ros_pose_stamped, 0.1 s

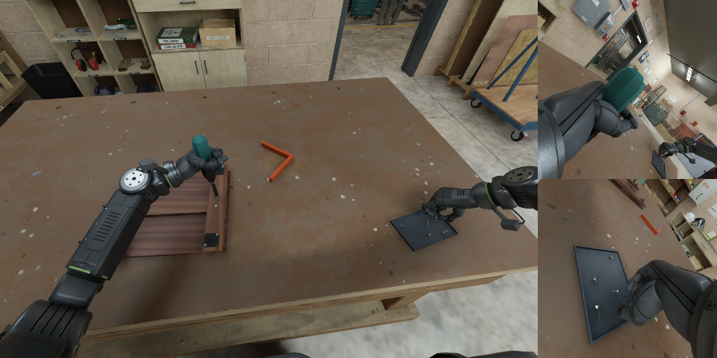R 430 -505 25, 1 0 -100, 58 81 0, 4, tips 14 27 90, 15 51 92, 6 37 62, -8 34 56, -18 33 50. L 555 39 196, -26 -96 2, -96 26 -8, 0, tips 13 -38 97, 18 -20 92, 6 -34 63, -8 -32 62, -19 -31 61. Base. Camera 131 -11 598, 65 -8 -76, -12 -99 0
right_pose: {position: {x: 0.4305, y: -0.5054, z: 0.0248}, orientation: {x: 0.305, y: 0.952, z: -0.001, w: 0.004}}
right_gripper: {position: 0.0040}
right_thumb: {thumb_x: 0.0142, thumb_y: 0.0275, thumb_z: 0.0904}
right_index: {index_x: 0.0150, index_y: 0.0514, index_z: 0.0919}
right_middle: {middle_x: 0.0056, middle_y: 0.0368, middle_z: 0.0619}
right_ring: {ring_x: -0.0085, ring_y: 0.0338, ring_z: 0.0556}
right_little: {little_x: -0.0180, little_y: 0.0331, little_z: 0.0495}
left_pose: {position: {x: 0.5547, y: 0.0395, z: 0.1964}, orientation: {x: 0.402, y: -0.572, z: 0.456, w: 0.550}}
left_gripper: {position: 0.0000}
left_thumb: {thumb_x: 0.0134, thumb_y: -0.0383, thumb_z: 0.0973}
left_index: {index_x: 0.0185, index_y: -0.0201, index_z: 0.0925}
left_middle: {middle_x: 0.0057, middle_y: -0.0337, middle_z: 0.0628}
left_ring: {ring_x: -0.0083, ring_y: -0.0324, ring_z: 0.0620}
left_little: {little_x: -0.0189, little_y: -0.0313, little_z: 0.0607}
base: {forward: 0.0000, left: 0.0000, turn_left: 0.000}

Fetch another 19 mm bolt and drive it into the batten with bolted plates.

right_pose: {position: {x: 0.4304, y: -0.5055, z: 0.0249}, orientation: {x: 0.305, y: 0.952, z: -0.001, w: 0.004}}
right_gripper: {position: 0.0041}
right_thumb: {thumb_x: 0.0145, thumb_y: 0.0277, thumb_z: 0.0897}
right_index: {index_x: 0.0150, index_y: 0.0510, index_z: 0.0912}
right_middle: {middle_x: 0.0056, middle_y: 0.0365, middle_z: 0.0612}
right_ring: {ring_x: -0.0085, ring_y: 0.0339, ring_z: 0.0550}
right_little: {little_x: -0.0179, little_y: 0.0331, little_z: 0.0496}
left_pose: {position: {x: 0.5546, y: 0.0392, z: 0.1907}, orientation: {x: 0.403, y: -0.572, z: 0.455, w: 0.550}}
left_thumb: {thumb_x: 0.0222, thumb_y: -0.0534, thumb_z: 0.0903}
left_index: {index_x: 0.0223, index_y: -0.0030, index_z: 0.0743}
left_middle: {middle_x: 0.0058, middle_y: -0.0342, middle_z: 0.0590}
left_ring: {ring_x: -0.0087, ring_y: -0.0339, ring_z: 0.0550}
left_little: {little_x: -0.0180, little_y: -0.0332, little_z: 0.0502}
base: {forward: 0.0000, left: -0.0001, turn_left: 0.000}
